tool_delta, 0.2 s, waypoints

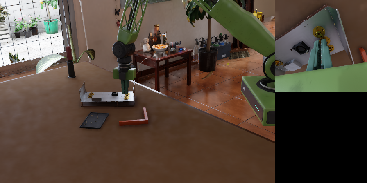R -93 687 1581, -2 100 -9, 95 0 -31, 5. Base. Camera 725, -2 39 92, 100 4 0

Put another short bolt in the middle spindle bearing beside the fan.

R500500503500500501495 B500500500
